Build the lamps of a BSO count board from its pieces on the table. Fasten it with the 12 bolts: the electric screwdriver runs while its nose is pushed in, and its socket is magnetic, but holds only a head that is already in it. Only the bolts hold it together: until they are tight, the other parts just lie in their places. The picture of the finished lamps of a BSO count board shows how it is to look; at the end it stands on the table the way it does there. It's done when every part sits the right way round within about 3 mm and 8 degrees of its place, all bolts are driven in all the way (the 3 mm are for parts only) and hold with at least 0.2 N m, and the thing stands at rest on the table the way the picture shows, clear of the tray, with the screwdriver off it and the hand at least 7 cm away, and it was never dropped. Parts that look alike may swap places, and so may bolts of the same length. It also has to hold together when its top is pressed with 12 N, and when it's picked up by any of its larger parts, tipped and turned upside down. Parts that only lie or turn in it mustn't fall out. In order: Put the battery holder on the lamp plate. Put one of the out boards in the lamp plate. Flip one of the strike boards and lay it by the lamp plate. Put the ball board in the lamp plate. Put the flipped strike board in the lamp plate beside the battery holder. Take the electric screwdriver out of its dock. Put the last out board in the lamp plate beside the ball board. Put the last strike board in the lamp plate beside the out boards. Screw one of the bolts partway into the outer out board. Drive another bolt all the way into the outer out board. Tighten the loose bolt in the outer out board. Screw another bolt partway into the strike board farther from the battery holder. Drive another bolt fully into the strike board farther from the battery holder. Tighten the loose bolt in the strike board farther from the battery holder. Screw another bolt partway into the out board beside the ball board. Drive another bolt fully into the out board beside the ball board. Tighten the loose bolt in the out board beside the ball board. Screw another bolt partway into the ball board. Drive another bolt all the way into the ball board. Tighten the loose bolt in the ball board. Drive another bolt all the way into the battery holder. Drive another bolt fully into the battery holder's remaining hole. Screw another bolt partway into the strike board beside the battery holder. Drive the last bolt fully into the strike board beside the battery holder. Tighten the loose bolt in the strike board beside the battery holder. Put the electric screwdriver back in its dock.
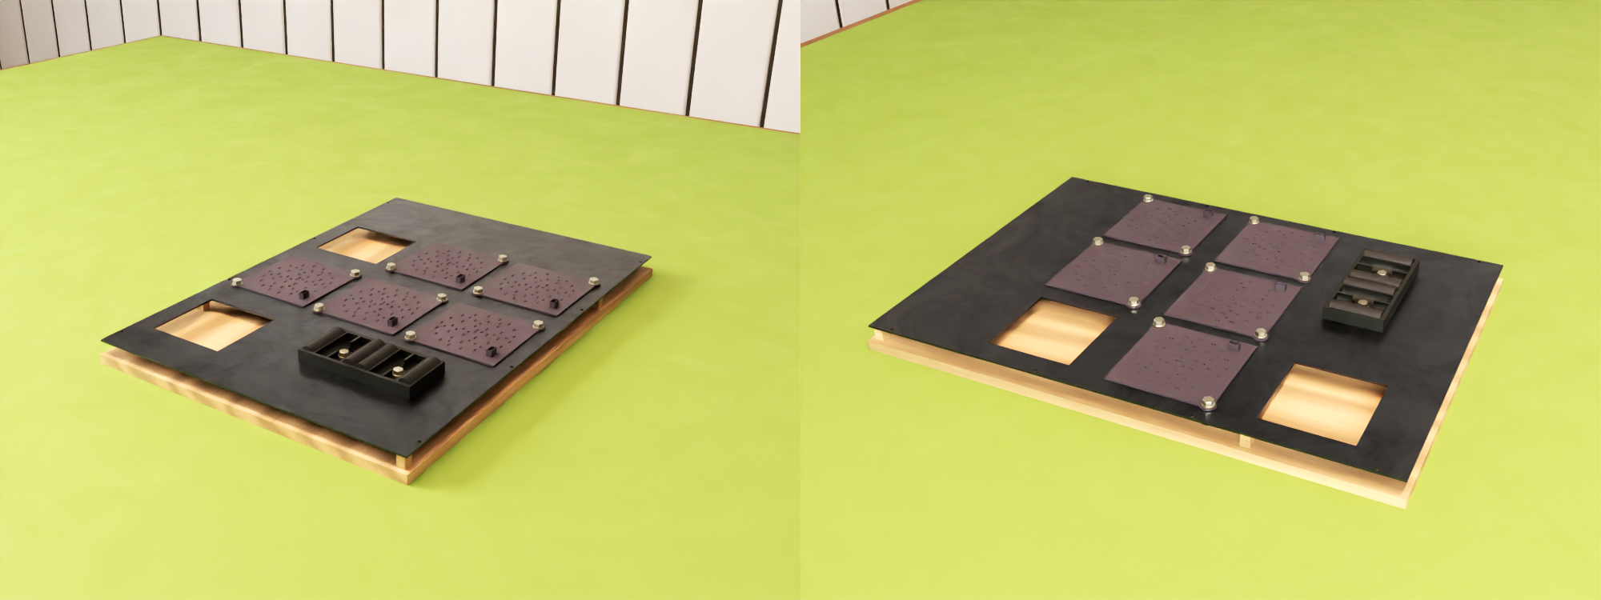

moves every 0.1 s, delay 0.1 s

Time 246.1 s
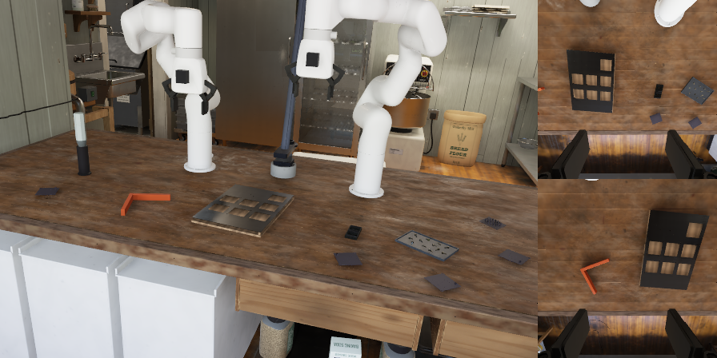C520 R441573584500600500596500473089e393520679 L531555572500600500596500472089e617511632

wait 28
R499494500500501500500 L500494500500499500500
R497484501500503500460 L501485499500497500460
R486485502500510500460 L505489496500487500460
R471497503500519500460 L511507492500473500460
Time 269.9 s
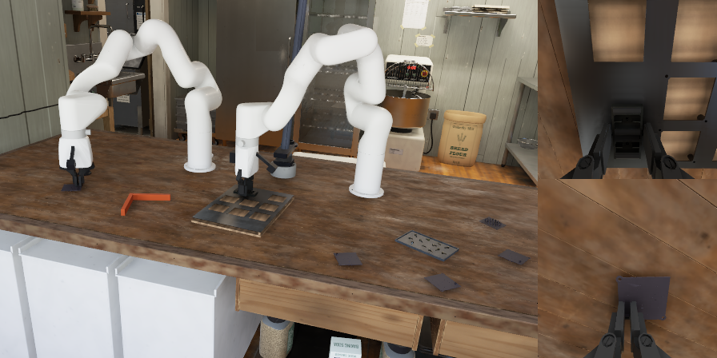C520 R341644611500600500402500479005e388525685 L484642605500600500464500407041e564515620

hold
hold
hold
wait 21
R501497500e504497498 L501496500
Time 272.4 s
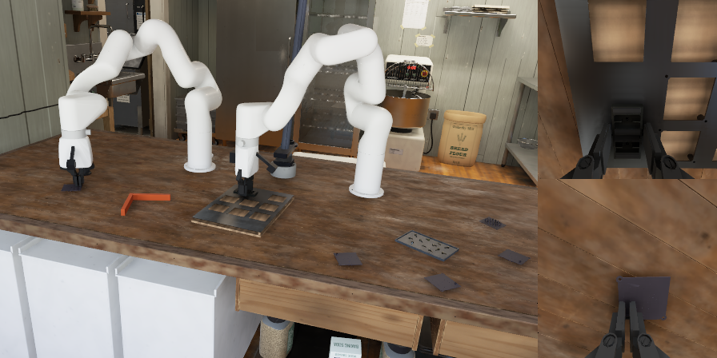C520 R341644611500600500402500479005e388525685 L484642605500600500464500407041e564515620

R502487500 L502487499
R506476498500499500500 L505477495500501500531
R512470497500497500500 L511472489
R522468494500495499500 L519472482500502500500
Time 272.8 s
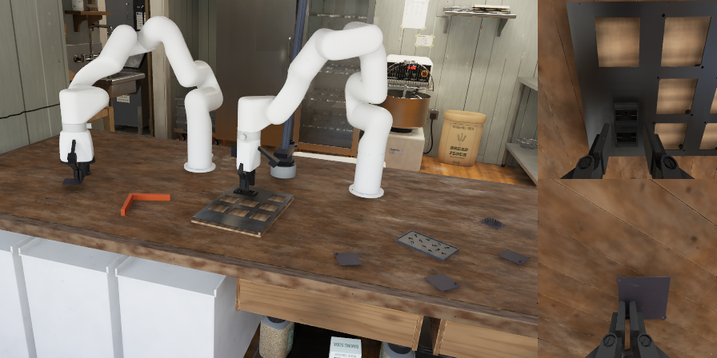C520 R344635610499600500403499477005e395520685 L487633603500600500463500407046e571512623

R532466491500492499500 L527472474500503500500
R541468488500490499500 L533473470500503500500
R546472488500490499500 L536473467500503500500
R547476489501490499500 L536475469501504499500
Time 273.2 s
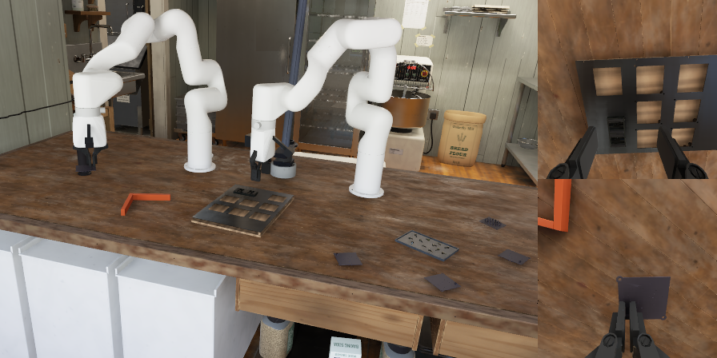C520 R360621606500600499407499464005e410512687 L500621591499600500459499409072e585508629

R549478489501489499500 L538476468501503499500
R549481488501488500500 L539478470500503499500
R551485487500488500500 L542478471500504499500
R551489486500488499500e494505510 L543481473500504499500
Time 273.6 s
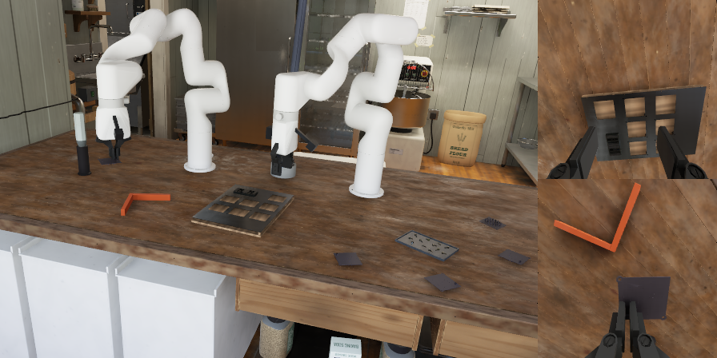C520 R381614601499600500414499449005e413513695 L517611578500600500454500411072e596508636

R553492486500488499500 L545482472500504499500
R553495486500488500500 L546484474500504499500
R554498485500487500500 L548486475500504499500
R552501485500488499500 L547488478500504500500
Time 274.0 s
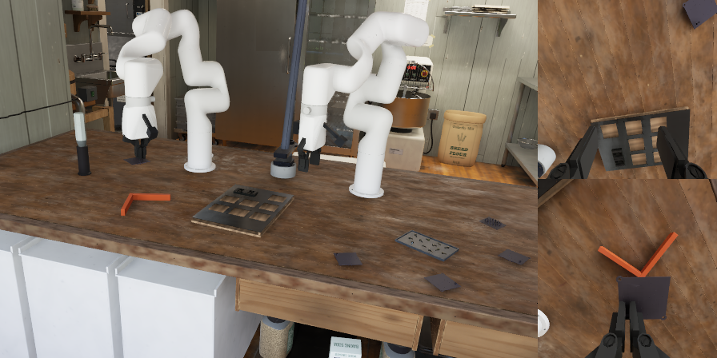C520 R405611594499600500425500433005e411514694 L537604566500600500448500414072e605509643

R552504486500488499500e500496483 L548490480500504499500
R552507486500488500500 L550491480500504499500e513504509
R552511486500488500500 L551492482500505499500
R551514486499488499500 L552494486500505499500
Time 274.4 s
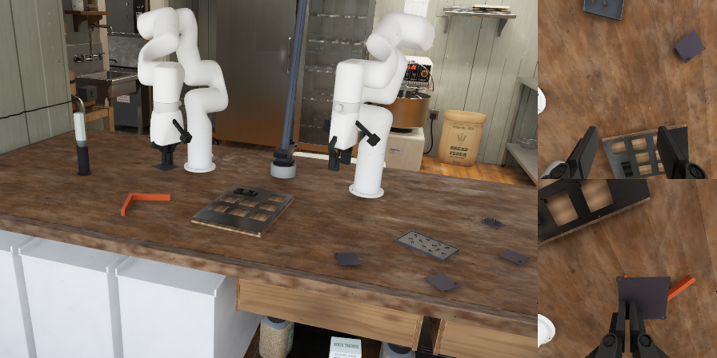C520 R427614588499600501438500421005e414511685 L559600558500600500443500418072e611511648

R550518486499488499500 L553496488500504499500
R547521487499489499500 L552499491500504500500
R546523488499489499500 L553502493500504500500
R543525488499490499500 L554503495500504499500e507505509
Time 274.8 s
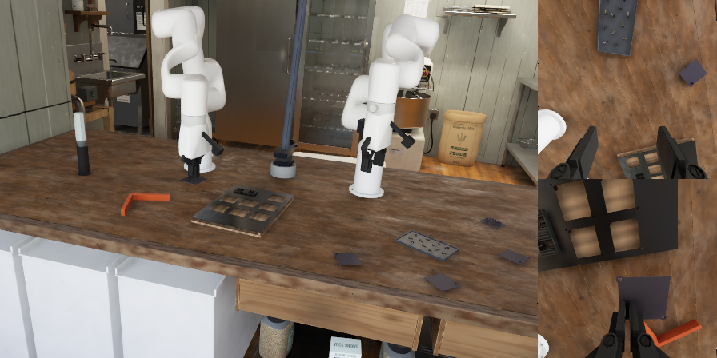C520 R449623583500600501454501411005e428508671 L582599554499600500437499422072e613513653

R536524489499492500500 L552505498500505499500
R527523491499494500500 L553506499500504499500
R518522494499496499500 L553508502500504499500
R510519496499498499500 L554509503500504499500
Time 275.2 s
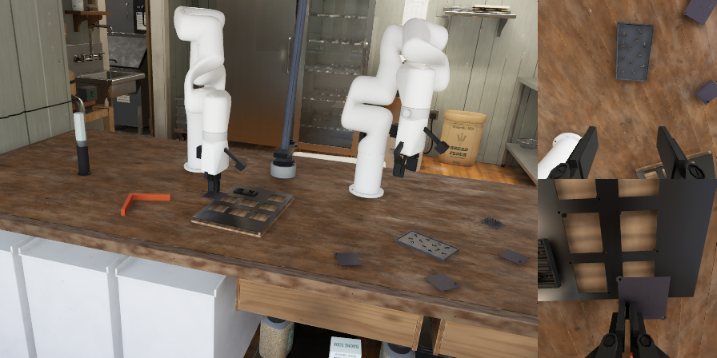C520 R462634579500600501462501407005e446510661 L606602554500600500432500427072e615515657

R504514498 L552510505500504500500
R500508499 L552511507500504500500e503502504
R499504500 L553513510500504499500
R499501499500500500500 L550514512500504499500
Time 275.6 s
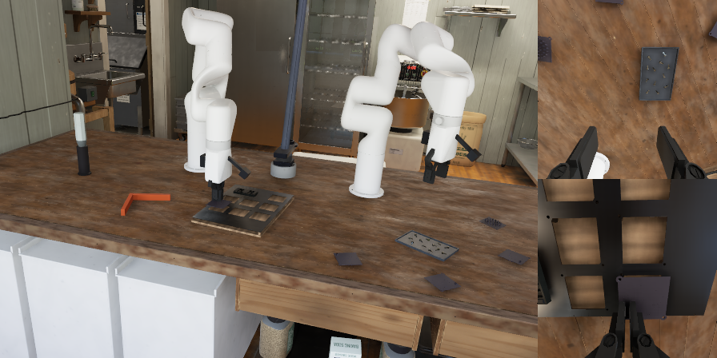C520 R463638579500600500463500407005e450511659 L629607557499600501427500431072e616516658

L551516513500504499500
L551517514499503499500
L549519515499504499500e503499493
L548519516500504500500
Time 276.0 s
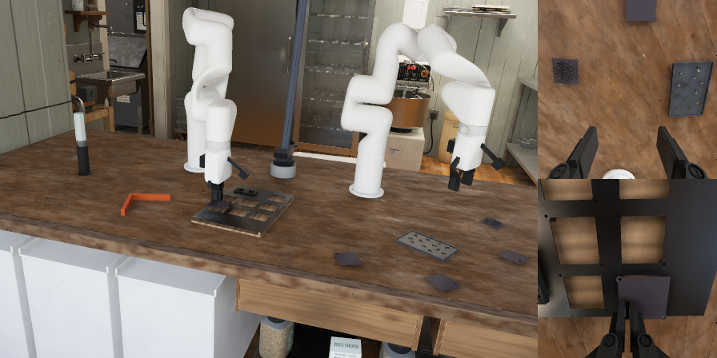C520 R463638579500600500463500407005e450512659 L650614563499600500424500436072e616515656

L548520517500503500500
L546519517499503499500e507498485
L545520517499503499500
L543520516500503499500e514502486
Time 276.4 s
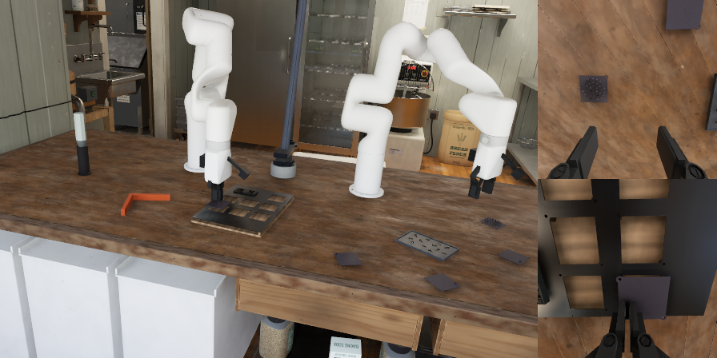C520 R463638579500600500463500407005e450512659 L671623571499600500420499439072e619514649

L532519512
L524519509499501499500
L515520505499502499500
L509518502
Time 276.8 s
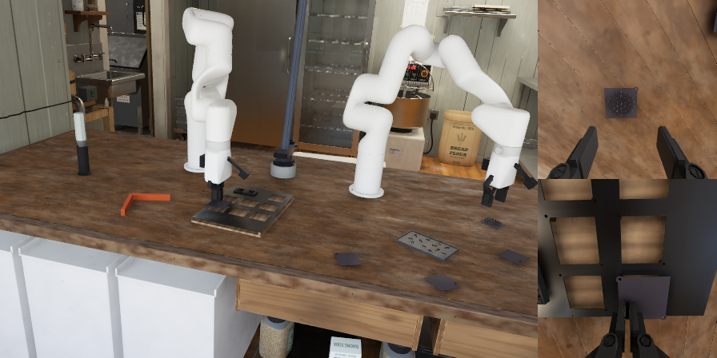C520 R463638579500600500463500407005e450512659 L682632576499600500419499442072e627517646

L503514499
L501508499
L499503499
hold
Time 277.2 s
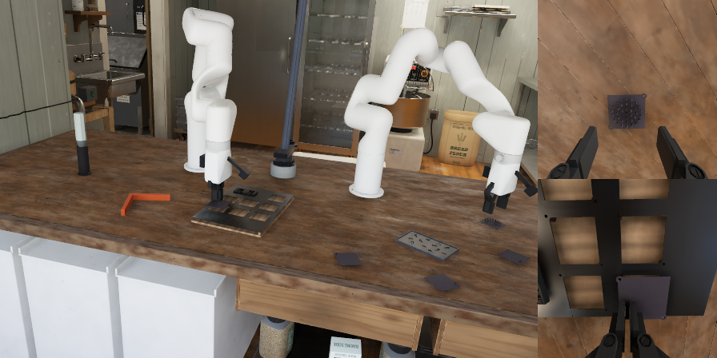C520 R463638579500600500463500407005e450512659 L683636576499600500418500442072e630518646

hold
hold
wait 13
R500501500 L499503502
R500504500 L496509506
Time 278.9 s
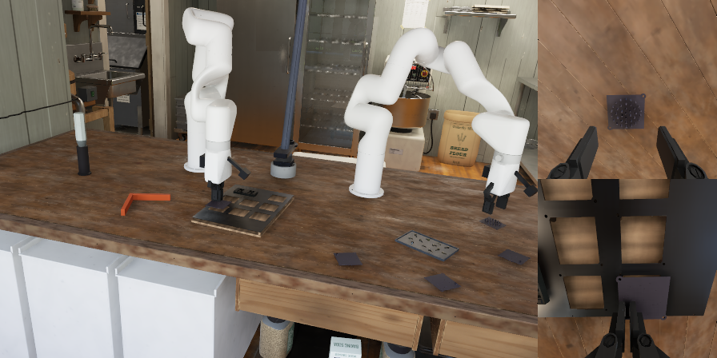C520 R463638579500600500463500407005e450512659 L683636575500600500418500442072e630518646

R500506500 L494515510500499500500
R500505500 L494516511
R500505501 L494516510
R500505501e507502499 L496514505
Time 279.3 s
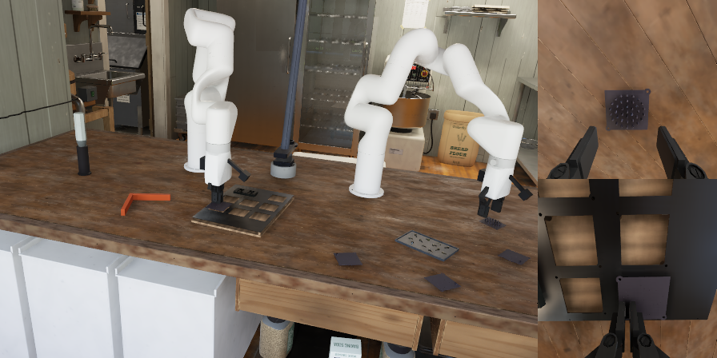C520 R463640578500600500463500407005e452512658 L681641579500600500419500441072e630519646

R500504501 L498511502
L500507501
L500505501
hold
